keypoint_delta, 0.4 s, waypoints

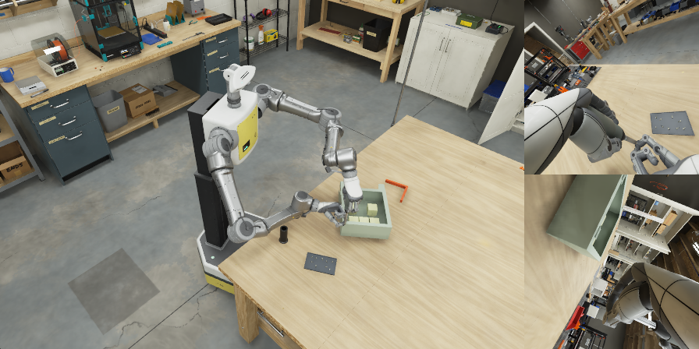R 368 1360 1123, 56 26 -79, 82 -4 57, 0, tips 19 46 122, 20 57 123, 7 48 69, -11 46 61. L 369 1233 1122, 2 100 8, -29 -7 95, 22, tips 15 -30 133, 26 -69 135, 7 -69 134, -11 -46 61. Base. Camera 1554, -1 68 74, 100 1 0

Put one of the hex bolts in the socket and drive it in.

R500496500496500497504500503t502503499i500496499m500500500r500500500 L500500500504501487495499514t493464485i498516494m499515493r500501500 B500500500
